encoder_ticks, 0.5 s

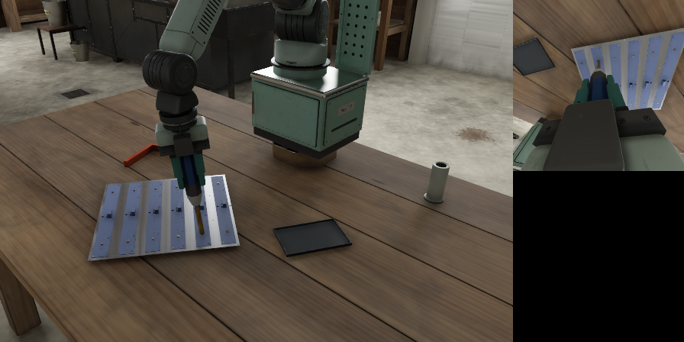R joints -18 48 -7 92 12 46 -49, 499 104 154, -9 4 -99, 80 -59 -10, 31. Camera 975 748 609, -63 -61 -48, -70 72 0
1843,2594,1972,3091,2182,2571,1489,31

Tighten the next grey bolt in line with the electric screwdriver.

1830,2573,1966,3132,2177,2527,1497,0
